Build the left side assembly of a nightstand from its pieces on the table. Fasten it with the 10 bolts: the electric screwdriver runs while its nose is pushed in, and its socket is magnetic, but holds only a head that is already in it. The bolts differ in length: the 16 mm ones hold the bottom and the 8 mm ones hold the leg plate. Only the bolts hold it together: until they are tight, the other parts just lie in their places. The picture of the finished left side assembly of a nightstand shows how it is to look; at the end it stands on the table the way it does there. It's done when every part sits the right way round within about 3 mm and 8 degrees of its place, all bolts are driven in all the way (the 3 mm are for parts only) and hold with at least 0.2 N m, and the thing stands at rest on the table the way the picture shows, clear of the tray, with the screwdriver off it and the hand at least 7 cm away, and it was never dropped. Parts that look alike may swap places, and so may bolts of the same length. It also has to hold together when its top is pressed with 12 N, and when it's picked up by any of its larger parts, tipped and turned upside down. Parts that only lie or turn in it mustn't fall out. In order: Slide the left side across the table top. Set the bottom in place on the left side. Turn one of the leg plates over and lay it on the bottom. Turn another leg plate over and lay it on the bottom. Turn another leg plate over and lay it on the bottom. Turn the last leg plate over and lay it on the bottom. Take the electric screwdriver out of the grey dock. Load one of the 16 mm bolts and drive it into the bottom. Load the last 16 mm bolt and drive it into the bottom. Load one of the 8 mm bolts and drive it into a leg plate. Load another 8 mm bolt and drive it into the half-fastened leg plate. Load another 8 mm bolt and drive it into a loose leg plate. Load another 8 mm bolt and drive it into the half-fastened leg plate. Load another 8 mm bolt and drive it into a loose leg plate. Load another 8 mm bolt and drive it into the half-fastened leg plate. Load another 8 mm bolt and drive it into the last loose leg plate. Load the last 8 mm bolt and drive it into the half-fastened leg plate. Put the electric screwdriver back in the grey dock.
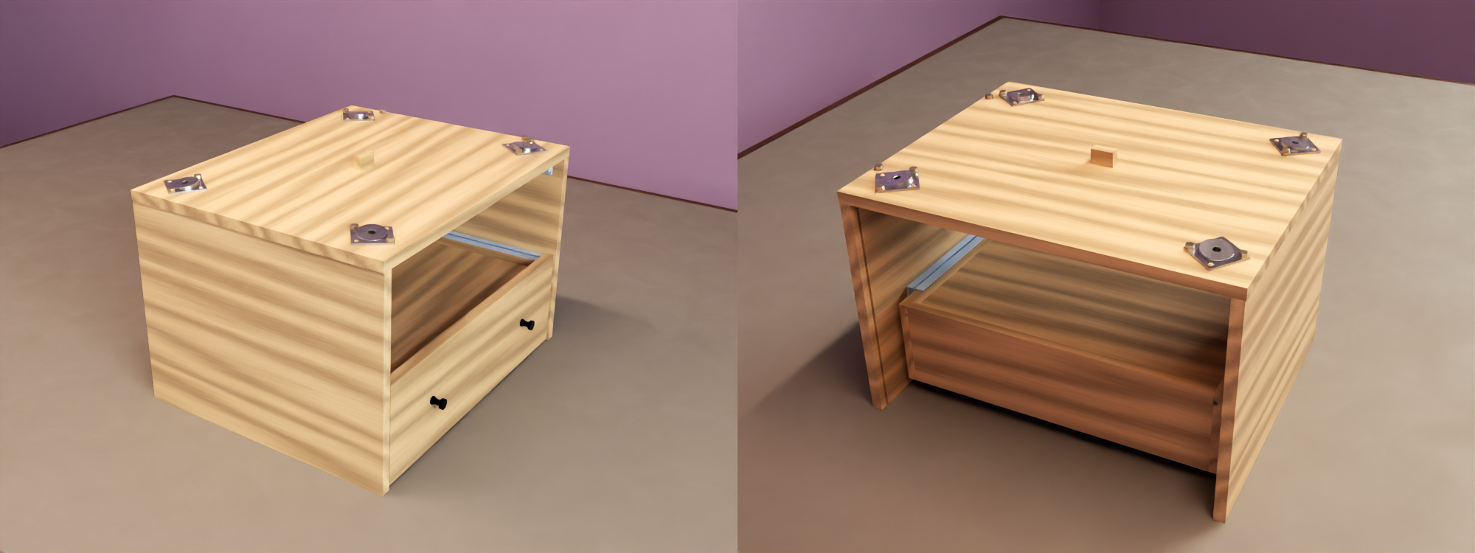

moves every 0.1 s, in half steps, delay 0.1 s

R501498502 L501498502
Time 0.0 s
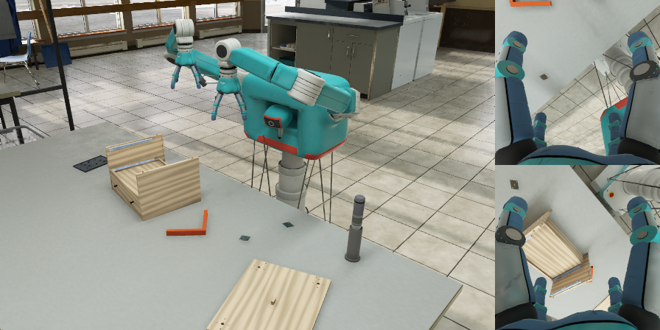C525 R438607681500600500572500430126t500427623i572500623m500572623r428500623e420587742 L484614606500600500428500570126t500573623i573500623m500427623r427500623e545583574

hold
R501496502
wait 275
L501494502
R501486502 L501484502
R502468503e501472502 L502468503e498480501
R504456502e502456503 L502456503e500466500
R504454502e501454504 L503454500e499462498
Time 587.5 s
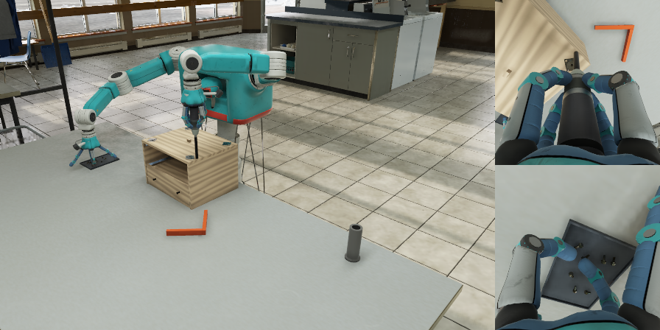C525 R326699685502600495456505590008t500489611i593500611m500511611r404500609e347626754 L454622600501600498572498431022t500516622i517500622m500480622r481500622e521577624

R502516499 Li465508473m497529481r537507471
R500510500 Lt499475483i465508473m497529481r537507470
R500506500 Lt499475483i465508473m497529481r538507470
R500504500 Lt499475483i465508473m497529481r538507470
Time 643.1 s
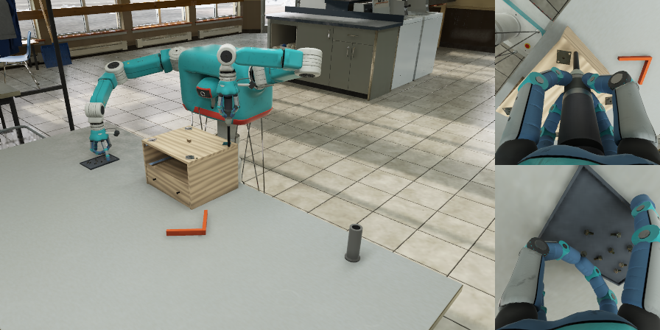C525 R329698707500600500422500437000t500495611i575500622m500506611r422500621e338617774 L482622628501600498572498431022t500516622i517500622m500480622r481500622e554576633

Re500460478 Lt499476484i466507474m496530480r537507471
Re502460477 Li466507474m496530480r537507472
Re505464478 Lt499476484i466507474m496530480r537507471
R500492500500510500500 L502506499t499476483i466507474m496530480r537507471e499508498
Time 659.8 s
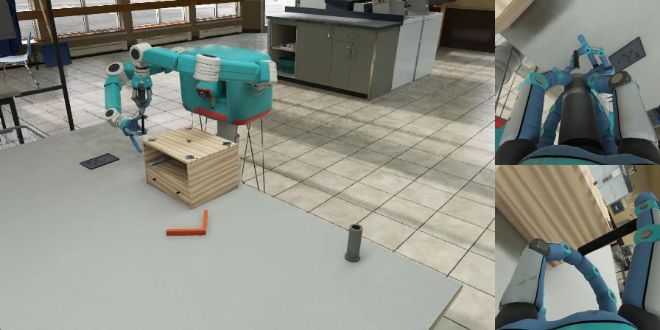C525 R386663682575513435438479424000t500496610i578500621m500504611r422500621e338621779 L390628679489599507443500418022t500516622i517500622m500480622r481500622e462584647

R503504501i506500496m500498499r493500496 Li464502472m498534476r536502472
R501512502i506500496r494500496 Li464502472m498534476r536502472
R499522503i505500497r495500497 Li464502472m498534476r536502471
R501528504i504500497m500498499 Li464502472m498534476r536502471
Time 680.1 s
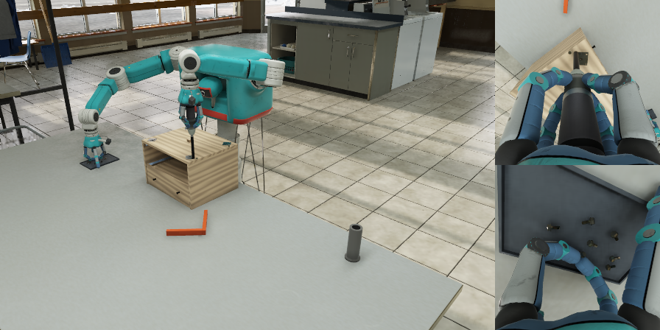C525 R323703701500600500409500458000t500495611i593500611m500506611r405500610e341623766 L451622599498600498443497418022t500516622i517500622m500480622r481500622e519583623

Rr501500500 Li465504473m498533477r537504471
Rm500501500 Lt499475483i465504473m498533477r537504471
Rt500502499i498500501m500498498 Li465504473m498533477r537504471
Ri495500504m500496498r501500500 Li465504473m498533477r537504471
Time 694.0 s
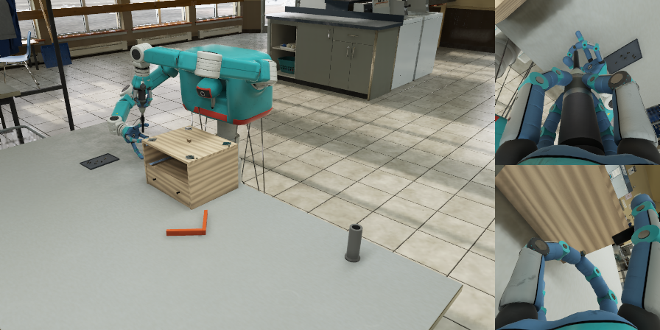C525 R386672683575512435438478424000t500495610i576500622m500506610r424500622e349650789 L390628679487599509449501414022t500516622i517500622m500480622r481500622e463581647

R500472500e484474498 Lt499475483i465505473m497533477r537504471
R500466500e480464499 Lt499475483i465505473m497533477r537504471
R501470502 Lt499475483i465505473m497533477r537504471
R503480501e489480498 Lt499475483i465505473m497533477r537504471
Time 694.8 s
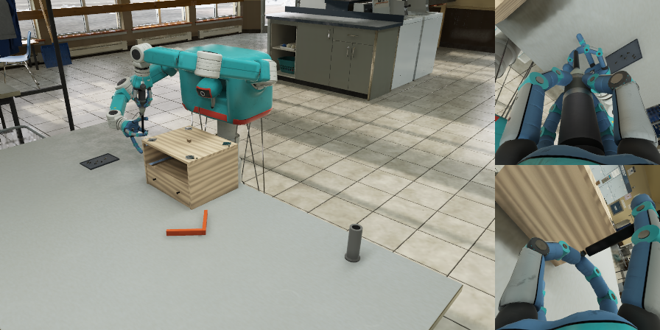C525 R386665683575512435438478424000t500495610i576500622m500506610r424500622e345642788 L390628679487599509449501414022t500516622i517500622m500480622r481500622e463581647

Lt499475483i465505473m497533477r537504471
Lt499475483i465505473m497533477r537504471
Lt499475483i465505473m497533477r537504471
Lt499475483i465505473m497533477r537504471
Lt499475483i465505473m497533477r537504471
Lt499475483i465505473m497533477r537504471
Lt499475483i465505473m497533477r537504471
R501494502 Lt499475483i465505473m497533477r537504471
R501492502e494490499 Lt499475483i465505473m497533477r537504471
R502490499 Lt499475483i465505473m497533477r537504471
R502492499e494488494 Lt499475483i465505473m497533477r537504471
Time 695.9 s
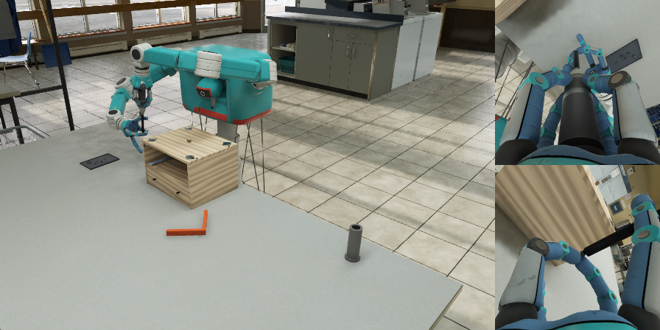C525 R386665683575512435438478424000t500495610i576500622m500506610r424500622e344641788 L390628679487599509449501414022t500516622i517500622m500480622r481500622e463581647

R502492499 Lt499475483i465505473m497533477r537504471
Lt499475483i465505473m497533477r537504471
R501492502 Lt499475483i465505473m497533477r537504471
Lt499475483i465505473m497533477r537504471
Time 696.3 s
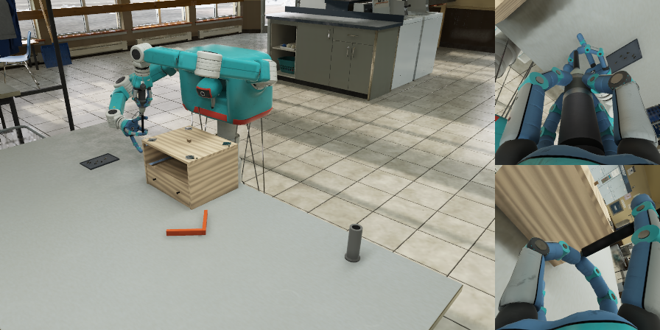C525 R386664683575512435438478424000t500495610i576500622m500506611r424500622e343639787 L390628679487599509449501414022t500516622i517500622m500480622r481500622e463581647

R502492499 L503496501502486499500i465505473m497533477r537504471
L504496502502466496500t499475483i465505473m497533477r537504471
L502496503506448494500i465505473m497532477r537504471
L502496503507432493500t499476483i465505473m497532477r537505471
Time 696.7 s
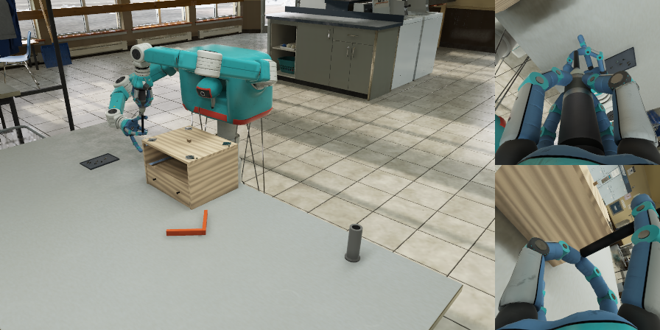C525 R386663682575512435438478424000t500495611i576500622m500506611r424500622e343639787 L390628679488599508464503407022t500516622i517500622m500480622r481500622e464580647

L502496503509424492500t499476484i465505473m497532477r537504471
L502496503509422492500t499475483i465505473m497532477r537505471
L502496503507422493500t499475483i465505473m497532477r537505471
L502496503507422493500t499476483i465505473m497532477r537505471
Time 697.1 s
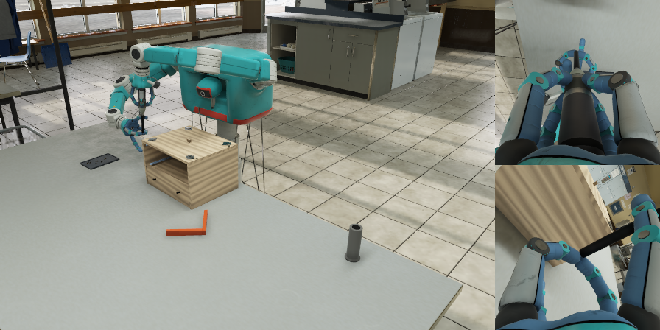C525 R386663682575512435438478424000t500495611i576500622m500506611r424500622e343639787 L390628679489599507521510403022t500516622i517500622m500480622r481500622e463578648

R501494502 L502496503509428492500t499475483i465505473m497532477r537505471
L502496503508434495500t499475483i465505473m497532477r537505471
L502496503507448496500t499476484i465505473m497532477r537505472
R503494501m500495497 L502494503505464497500t499476484i465505473m497532477r537505471
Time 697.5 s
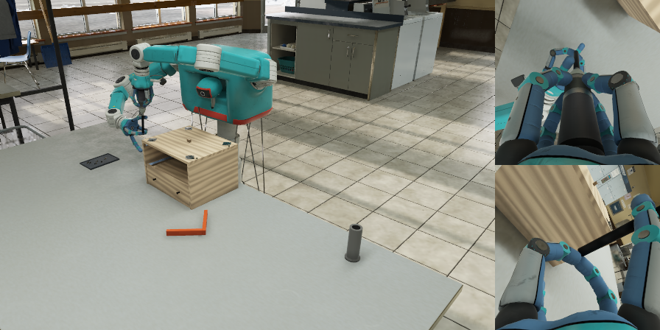C525 R386663682575512435438478424000t500496610i576500622m500505609r424500622e343639787 L390628680490599507563512423022t500516622i517500622m500480622r481500622e463575650

Rt500503498 L501494502502480499500t499475483i465505473m497532477r537505471
Lt499475483i465505473m497532477r537505471
L501496502t499476484i465505473m497532477r537505471
Lt499476484i465505473m497532477r537505471
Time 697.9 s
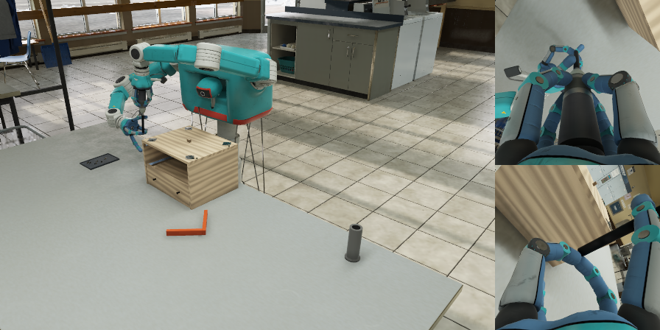C525 R386663682575512435438478424000t500496610i576500622m500504610r424500622e343639787 L390628680491599507576512436022t500516622i517500622m500480622r481500622e463574650

Lt499476483i465505473m497532477r537505471
Lt499475483i465505473m497532477r537505471
Lt499475483i465505473m497532477r537505471
Lt499476484i465505473m497532477r537505471
L501496502500502500500t499476484i465505473m497532477r537505471
L501496502498526504500t499476483i465505473m497532477r537505471
L501496502494554506500t499475483i465505473m497532477r537505471
L500496500494576509500t499476483i465505473m497532477r537505471
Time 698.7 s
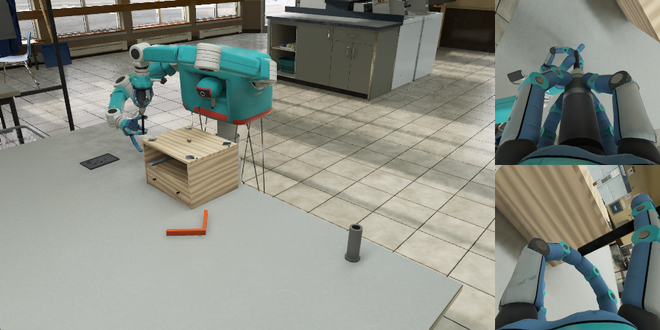C525 R386663682575512435438478424000t500496610i576500622m500504610r424500622e343639787 L390628680490599507566512426022t500516622i517500622m500480622r481500622e463575650

L500496500492586510500t499476483i465505473m497532477r537505471
L500496500490590511500t499476484i465505473m497532477r537505470
L501496502490592511500t499475483i465505473m497532477r537505470
L501496502490592511500t499476483i465505473m497532477r537505470
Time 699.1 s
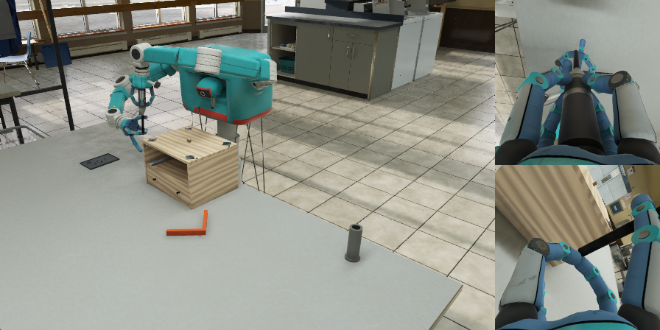C525 R386663682575512435438478424000t500496610i576500622m500504610r424500622e343639787 L390628679489599508507508401022t500516622i517500622m500480622r482500622e463577648

L501496502492590510500t499476484i465505473m497532477r537505470
L500496500493572507500i465505473m497532477r537505470
L499496503494550506500t499475483i465505473m497532477r537505470
L499496503498528504500t499475483i465505473m497532477r537505470
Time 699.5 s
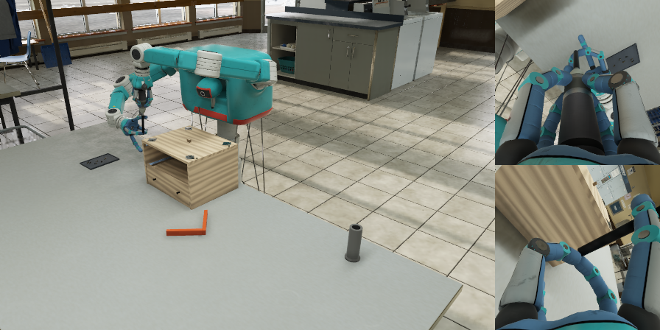C525 R386663682575512435438478424000t500496610i576500622m500504610r424500622e343639787 L390628679488599509450501413022t500516622i517500622m500480622r482500622e463580647

Lt499475483i465505473m497532477r537505470
Lt499475483i465505473m497532477r537505470
Lt499476483i465505473m497532477r537505470
Lt499476483i465505473m497532477r537505470
Lt499475483i465505473m497532477r537505470
Lt499475483i465505473m497532477r537505470
Rt500502499i501500499m500497498r499500499 Lt499475483i465505473m497532477r537505470
Ri503500498m500498499r497500498 Lt499476483i465505473m497532477r537505470
Rt500501499i506500497r494500497 Lt499476483i465505473m497532477r537505470
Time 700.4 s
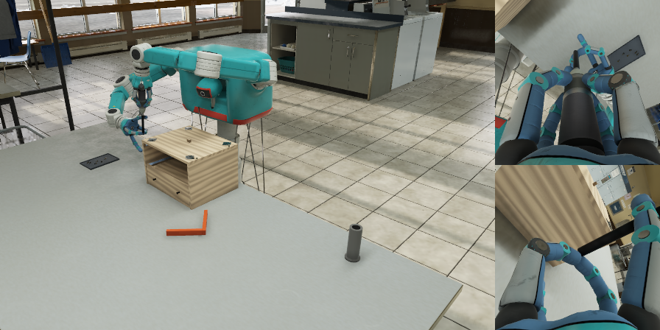C525 R386663682575512435438478424000t500496610i576500622m500504610r424500622e343639787 L390628679488599509443500418022t500516622i517500622m500480622r482500622e463581647

R504496502t500500501i508500496m500500501r492500496 Lt499475483i465505473m497532477r537505470
R502500503i509500495r491500495 Lt499475483i465505473m497532477r537505470
R502506503i508500495r492500495 Lt499475483i465505473m497532477r537505470
R499518503t500501500i507500496r493500496 Lt499475483i465505473m497532477r537505470
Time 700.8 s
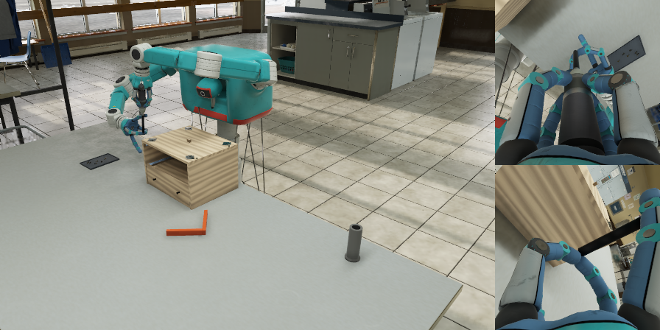C525 R386663683575512435438478424000t500495611i583500618m500505611r417500618e343639788 L390628679488599509443501418022t500516622i517500622m500480622r482500622e463581647

R498530504i505500497m500499499r495500497 Lt499475483i465505472m497532477r537505470
R498530504i503500498 Lt499475483i465505473m497532477r537505470
R498522504t500501499i503500498m500498499r497500498 L503494501t499475483i465505473m497532477r537505471
R499510503 Lt499475483i465505473m497532477r537505471
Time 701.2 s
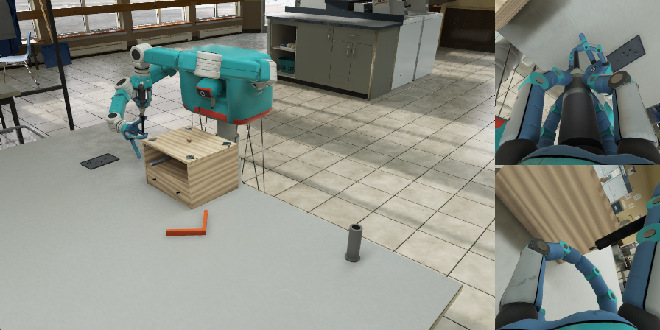C525 R386669683575512435438478424000t500495611i591500613m500505611r410500614e345642787 L390628679488599509443500418022t500516622i517500622m500480622r481500622e463581647

Lt499475483i465505473m497532477r537505471
R501498502 Lt499475483i465505473m497532477r537505471
Ri501500499 Lt499475483i465505473m497532477r537505471
Lt499475483i465505473m497532477r537505471
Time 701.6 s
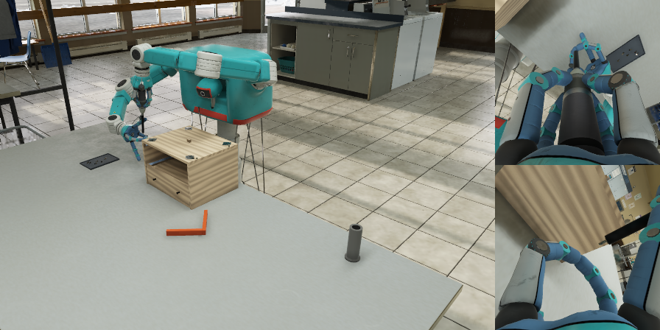C525 R386671683575512435438478424000t500495611i593500612m500505611r407500611e345643787 L390628679487599509443500418022t500516622i517500622m500480622r481500622e463581647

Ri499500500 Lt499475483i465505473m497532477r537505471
Ri499500501 Lt499475483i465505473m497532477r537505471
Ri499500501 Lt499475483i465505473m497532477r537505471
Lt499475483i465505473m497532477r537505471
Lt499475483i465505473m497532477r537505471
Lt499475483i465505473m497532477r537505471
Lt499475483i465505473m497532477r537505471
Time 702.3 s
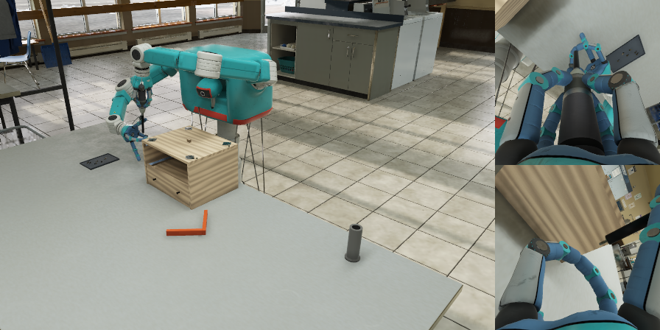C525 R386671683575512435438478424000t500495611i592500612m500505611r407500611e345643787 L390628679487599509443501418022t500516622i517500622m500480622r481500622e463581647

Lt499475483i465505473m497532477r537505471
Lt499475483i465505473m497532477r537505471
Lt499475483i465505473m497532477r537505471
Lt499475483i465505473m497532477r537505471
Lt499475483i465505473m497532477r537505471
Lt499475483i465505473m497532477r537505471
Lt499475483i465505473m497532477r537505471
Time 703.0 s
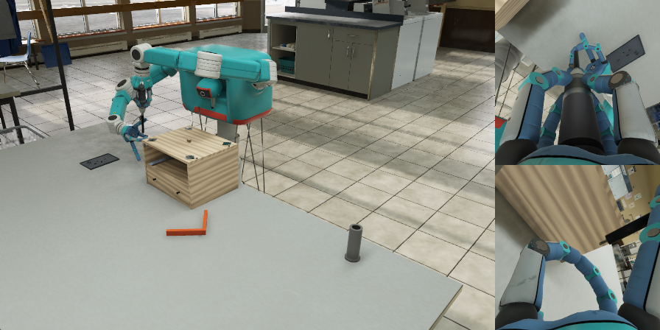C525 R385671683575512435438478424000t500495611i592500612m500505611r407500611e345643787 L390628679487599509443500418022t500516622i517500622m500480622r481500622e463581647

Lt499475483i465505473m497532477r537505471
Lt499475483i465505473m497532477r537505471
R501496502 Lt499475483i465505473m497532477r537505471
Lt499475483i465505473m497532477r537505471
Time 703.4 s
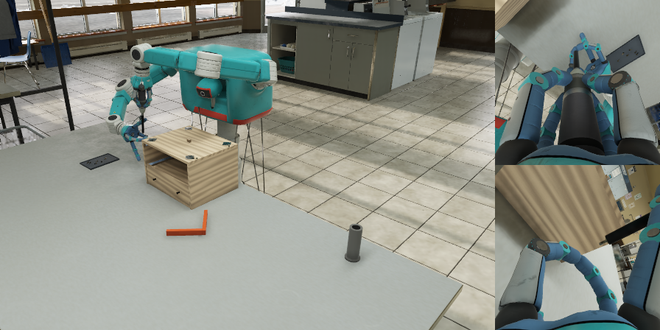C525 R385671683575512435438478424000t500495611i592500612m500505611r407500611e345643787 L390628679487599509443500418022t500516622i517500622m500480622r481500622e463581647

Lt499475483i465505473m497532477r537505471
Lt499475483i465505473m497532477r537505471
Lt499475483i465505473m497532477r537505471
Lt499475483i465505473m497532477r537505471
Lt499475483i465505473m497532477r537505471
Lt499475483i465505473m497532477r537505471
Li465505473m497532478r537505471
Li465505473m497532478r537505471
Lt499475483i465505473m497532477r537505471
Lt499475483i465505473m497532477r537505471
Li465505473m497532478r537505471
Li465505473m497532478r537505471
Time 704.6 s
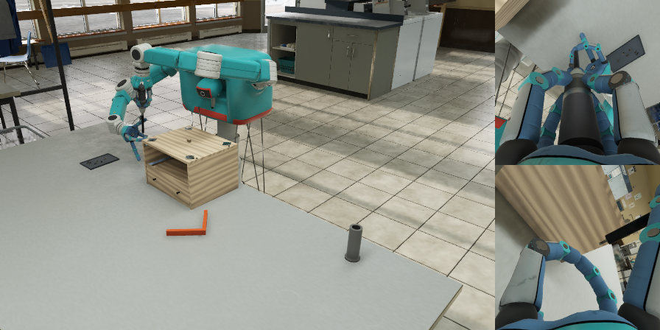C525 R385671683575512435438478424000t500495611i592500612m500505611r407500611e345643787 L390628679487599509443500418022t500516622i517500622m500480622r481500622e463581647

Li465505473m497532478r537505471
Lt499475483i465505473m497532477r537505471
Lt499475483i465505473m497532477r537505471
Li465505473m497532478r537505471
Li465505473m497532478r537505471
Li465505473m497532478r537505471
Li465505473m497532478r537505471
Li465505473m497532478r537505471
Li465505473m497532478r537505471
Li465505473m497532478r537505471
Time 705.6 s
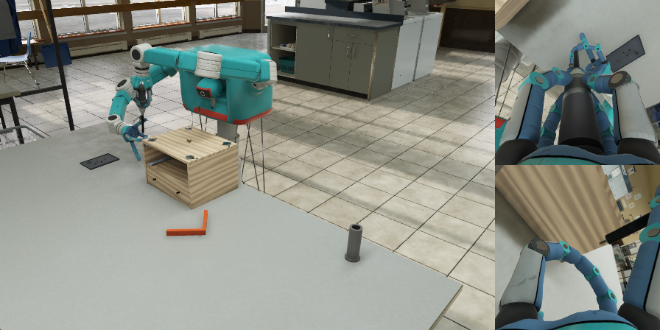C525 R385671683575512435438478424000t500495611i592500612m500505611r407500611e345643787 L390628679487599509443500418022t500516622i517500622m500480622r481500622e463581647

Li465505473m497532478r537505471
Li465505473m497532478r537505471
Li465505473m497532478r537505471
Li465505473m497532478r537505471
Li465505473m497532478r537505471
Li465505473m497532478r537505471
Li465505473m497532478r537505471
Li465505473m497532478r537505471
Li465505473m497532478r537505471
R499496503 Li465505473m497532478r537505471
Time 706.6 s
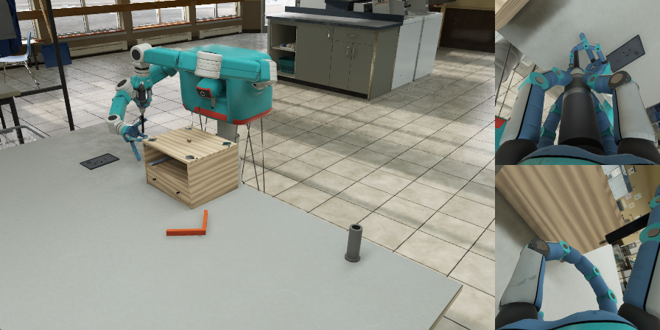C525 R385671683575512435438478424000t500495611i592500612m500505611r407500611e345643787 L390628679487599509443500418022t500516622i517500622m500480622r481500622e463581647

R495492508 Li465505473m497532478r537505471
R487488513m500499499 Li465505473m497532478r537505471
R474484522499500503500t500499500i501500499m500501500r499500499 L503492501i465505473m497532478r537505471
R461478532498500508500t500496500i503500497m500504500r498500498 L504488499i465505473m497532478r537505471
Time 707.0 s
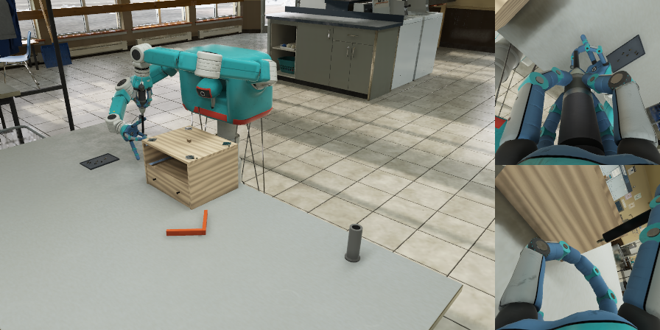C525 R385670684575512435438478424000t500495611i592500612m500505611r407500611e345642789 L390628679487599509443501418022t500516622i517500622m500480622r481500622e463581647

R450474540499496520500t500494500i504500496m500506500r497500497 L509480492i465505473m497532478r537505471
R444472542496494534500 L515472483497500499500i465505473m497532478r537505471
R443478537496490548500 L525464469i465505473m497532478r537505471
R444482532495484558500 L533458462499500498500i465505473m497532478r537505471
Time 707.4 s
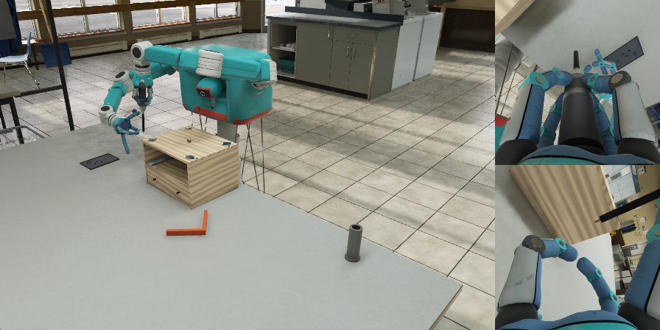C525 R373666692574522436444468424006t500490611i595500609m500510611r405500609e341633795 L391625677488599508444500417022t500516622i517500622m500480622r481500622e465579646

R447488525494480564500 L538458456498500497500i465505473m497532478r537505471
R448494520497476564500 L540462452i465505473m497532478r537505471
R449498517498472563500 L543466448498500497500i465505473m497532478r537505471
R449504514500470562500 L543470445498500497500i465505473m497532478r537505471
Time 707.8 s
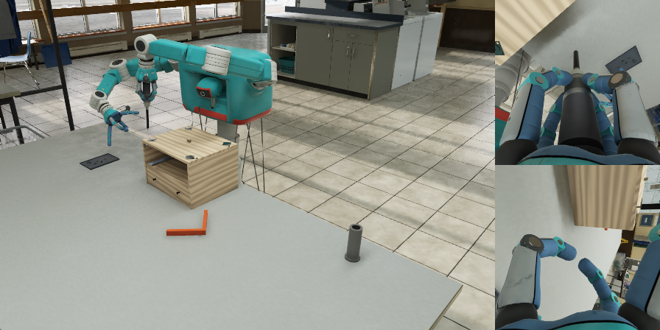C525 R363665698567548443470448420008t500489611i596500608m500511611r404500608e337618797 L398619669489599507443500418022t500516622i517500622m500480622r481500622e473575640

R450512511501466559500 L542472447i465505473m497532478r537505471
R451516508504462557500 L543472448496500498500i465505473m497532478r537505471
R454522503507460555500 L543474448i465505473m497532478r537505471
R457528500511458553500 L543476448498500497500i465505473m497532478r537505471
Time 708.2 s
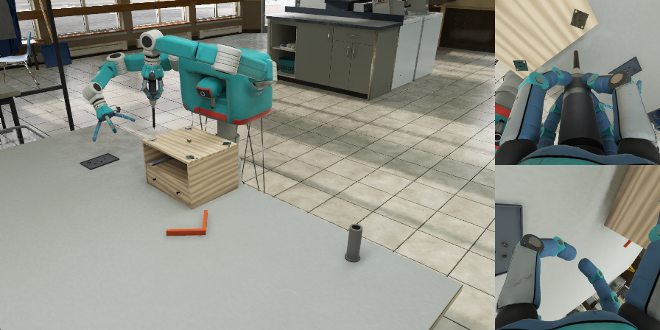C525 R349668701548578460522446419008t500489611i596500608m500511611r404500608e335610792 L408613655491599505444499417022t500516622i517500622m500480622r481500622e482574635

R463532498514456551500 L543480445i465505473m497532478r537505471
R467538497515454548500 L543482445498500497500i465505473m497532478r537505471
R471546495518452546500 L545484444t499475483i465505473m497532478r537505471
R478552495519454540500 L545484444496500498500t499475483i465505473m497532478r537505471
